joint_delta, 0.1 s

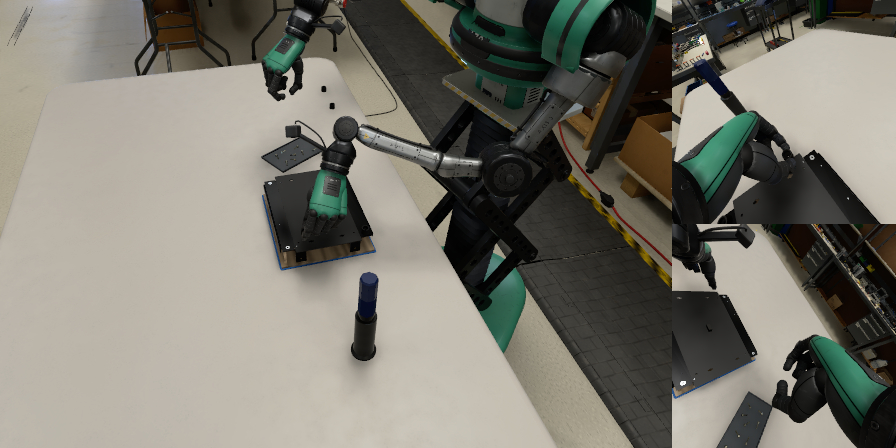R joints 25 69 -24 126 58 -67 26, 449 -244 228, 0 -1 -100, 95 32 0, 7, tips 17 31 106, 18 63 108, 7 44 74, -10 41 65, -21 39 59. L joints 29 1 -37 85 -24 -93 102, 557 68 101, 32 -16 -93, -45 -89 0, 5, tips 15 -32 124, 16 -59 125, 7 -45 65, -10 -42 58, -21 -41 52. Torso joints 310. Base. Camera 865 750 819, -36 -64 -68, -88 48 1

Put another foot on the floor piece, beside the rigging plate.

R499501500500500501500501t500500500i500500500m500500499r500500500l500500500 L515507477470518519525495t501492498i501508498m500500500r500500500l500500500 B500500500
